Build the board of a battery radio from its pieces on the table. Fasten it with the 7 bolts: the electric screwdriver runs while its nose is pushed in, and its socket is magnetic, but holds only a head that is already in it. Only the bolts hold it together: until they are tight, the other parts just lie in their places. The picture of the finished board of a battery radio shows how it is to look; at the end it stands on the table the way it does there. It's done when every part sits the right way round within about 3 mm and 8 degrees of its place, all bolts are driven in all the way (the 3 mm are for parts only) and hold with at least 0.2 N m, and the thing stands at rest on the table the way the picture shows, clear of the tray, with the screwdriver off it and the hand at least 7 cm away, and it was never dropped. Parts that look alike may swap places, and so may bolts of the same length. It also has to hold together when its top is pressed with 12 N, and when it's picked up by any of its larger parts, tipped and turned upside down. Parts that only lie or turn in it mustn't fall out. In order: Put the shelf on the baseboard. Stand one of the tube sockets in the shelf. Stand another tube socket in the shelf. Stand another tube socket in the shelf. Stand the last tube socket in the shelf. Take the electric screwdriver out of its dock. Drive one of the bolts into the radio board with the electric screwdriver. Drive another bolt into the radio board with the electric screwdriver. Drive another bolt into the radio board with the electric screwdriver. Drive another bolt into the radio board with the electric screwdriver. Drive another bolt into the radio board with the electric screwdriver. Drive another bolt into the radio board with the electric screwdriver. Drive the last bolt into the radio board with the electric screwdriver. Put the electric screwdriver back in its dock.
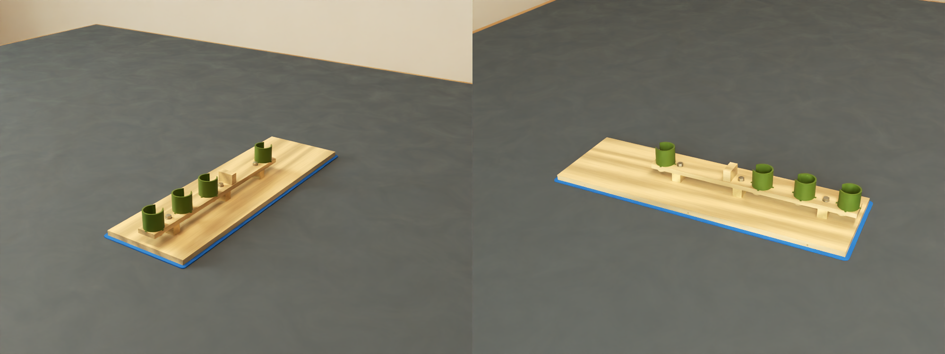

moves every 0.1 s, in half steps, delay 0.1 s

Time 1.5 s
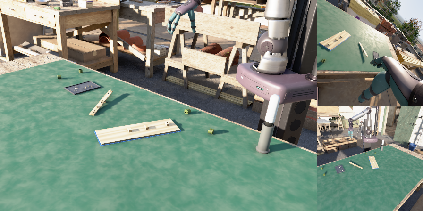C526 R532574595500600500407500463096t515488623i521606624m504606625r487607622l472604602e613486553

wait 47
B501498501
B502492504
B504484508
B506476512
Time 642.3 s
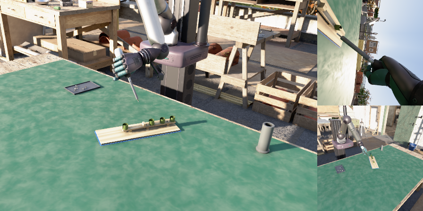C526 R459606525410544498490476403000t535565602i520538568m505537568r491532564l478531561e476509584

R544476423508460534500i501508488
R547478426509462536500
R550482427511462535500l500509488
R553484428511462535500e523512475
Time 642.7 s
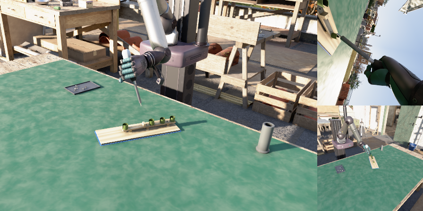C526 R465602512405526481515481403000t535565602i520538568m505537568r491532564l478531561e480511579

R555490429513462534500r499510491
R557496428516462535500m501508489
R556504430517464532500
R555512433517466529500
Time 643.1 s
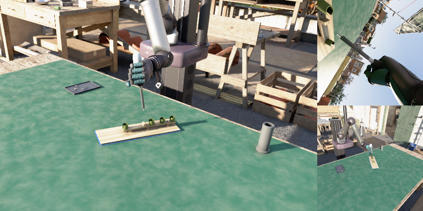C526 R473600500407511464536494407000t535565602i520538568m506537568r491532564l478531561e484514574

R545524448514474522500
R532534466510480515500t498504498
R519540484506488508500m500508489
R509538495e493532474
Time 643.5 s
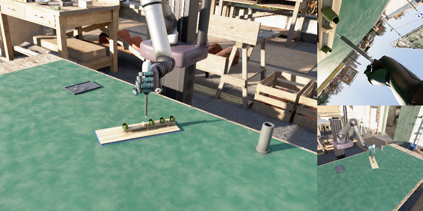C526 R480604491412502452548506413000t535565602i520538568m506537568r491532564l478531561e488517570

R504526500
Rm499508489
R499504503501500497500
hold
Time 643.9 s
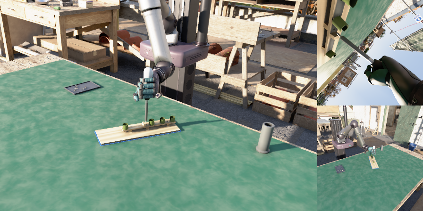C526 R481608490413502450550507414000t534565602i520538568m505537568r491532564l478531561e487521566

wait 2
Rt498504497
Rl500509489
hold
Ri501508488
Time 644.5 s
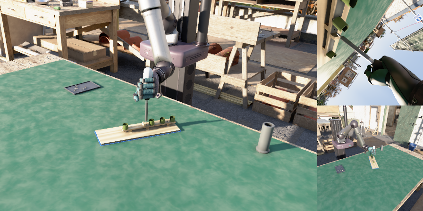C526 R481609490413502450550507414000t534565602i520538568m505537568r491532564l478531561e487521566

hold
hold
Rt499504497m500508489
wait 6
Rt499504498r499510492
hold
hold
hold
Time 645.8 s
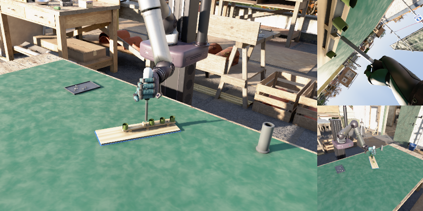C526 R481609490413502450550507414000t535565602i520538568m505537568r491532564l478531561e487521566

hold
hold
hold
hold
Rt498504497m501508488l500509488
hold
Rr499510491
hold
hold
Rm500508488
hold
hold
hold
Rm499508488
Rt498504498
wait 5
Rt499504497
hold
hold
Rl501509488
Rm500508488
hold
hold
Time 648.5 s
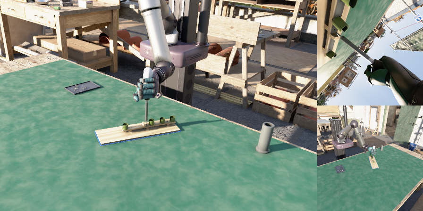C526 R481609490413502450550507414000t534565602i520538568m505537568r491532564l478531561e487521566

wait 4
Rl500509488
hold
hold
hold
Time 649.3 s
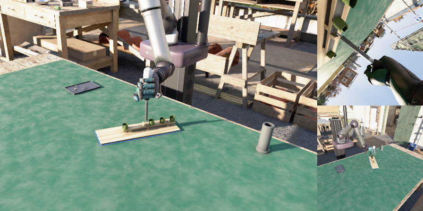C526 R481609490413502450550507414000t534565602i520538568m505537568r491532564l478531561e487521566

Rr499510490
Rm501508488
hold
R502498504
R504502503r499510491
R505504502
R505506502m500508489
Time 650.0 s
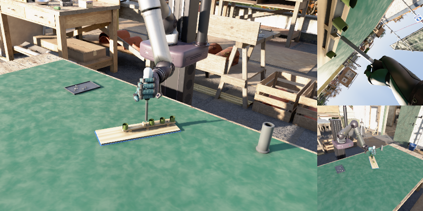C526 R481609490413502450550507414000t534565602i520538568m506537568r491532564l478531561e487521566

R504506503
R502506504
R499504503
R499504503m499508488
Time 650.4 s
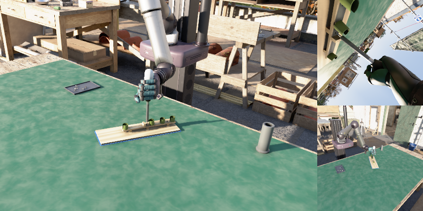C526 R482610490413502450550507414000t534565602i520538568m506537568r491532564l478531561e487523565

Rt498503498
R499502503
R499502503l500508487
hold
hold
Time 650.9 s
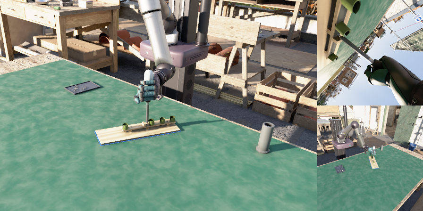C526 R482611490413503450550507414000t534565602i520538568m505537568r491532564l478530561e487523565

R499502503499500498500l500509488
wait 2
Rt499504497
R502500504
hold
Rm500508489
hold
Rt499503498
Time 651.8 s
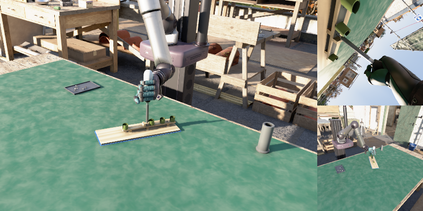C526 R482611490413504450550506414000t534565601i520538568m505537568r491532564l478530561e487523565

hold
hold
hold
hold
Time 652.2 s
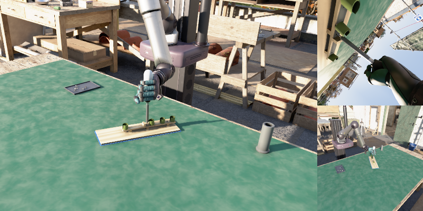C526 R482611490413503450550506414000t534565601i520538568m505537568r491532564l478530561e487523565

Rm501508489r499510492
Rl501509488
hold
hold
hold
